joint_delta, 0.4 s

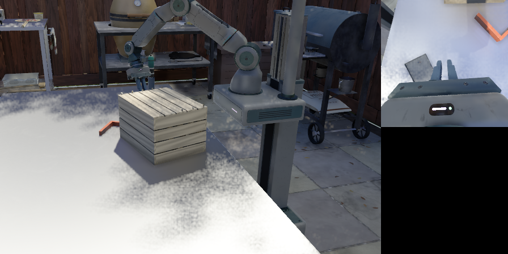R joints 33 50 -7 87 22 67 19, 497 -261 107, -12 42 -90, 94 33 3, 13. Torso joints 527. Base. Camera 855 1555 662, -30 -88 -37, -95 31 2

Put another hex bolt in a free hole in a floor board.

R530487467579448283389500 B500500500
